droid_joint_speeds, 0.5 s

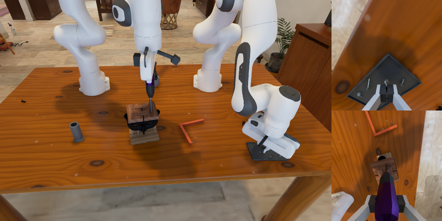R joints 1 1 39 121 -1 58 -43, 477 -6 316, 1 0 -100, 99 -10 1, 32. L joints 4 33 -12 123 15 25 108, 614 454 36, 0 0 -100, -79 -62 0, 2. Camera 1118 3 669, -78 6 -63, 7 100 1

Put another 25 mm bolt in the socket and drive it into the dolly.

[0.00, -0.03, 0.00, -0.03, 0.02, 0.05, -0.02, 0.71, -0.19, -0.16, 0.18, 0.05, 0.16, 0.17, -0.27, 1.00]
